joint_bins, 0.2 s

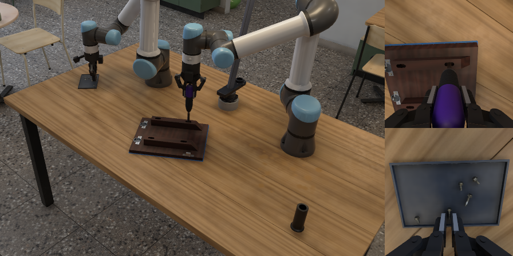R joints -68 -3 146 143 90 159, 301 -658 794, 0 0 -100, -72 -69 0, 7. L joints 46 1 111 113 90 76, 294 -11 962, 1 0 -100, -50 86 -1, 31. Camera 1465 943 1866, -63 -50 -59, -64 77 4

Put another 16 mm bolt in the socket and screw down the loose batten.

128 130 129 131 128 128 26 128 128 128 128 128 128 63
